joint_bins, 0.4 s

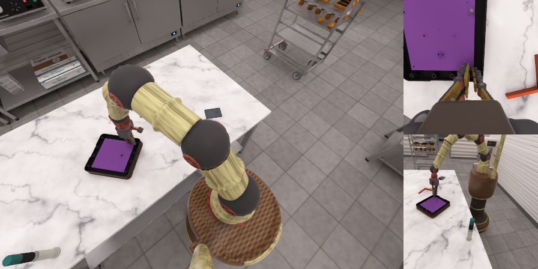R joints -15 35 33 79 9 27 -39, 647 189 74, 8 10 -99, 72 -70 -1, 8. Torso joints 281. Base. Camera 31 153 995, 38 -30 -88, -62 -78 1

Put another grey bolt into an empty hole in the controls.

128 130 128 126 128 128 128 10 128 128 128 128
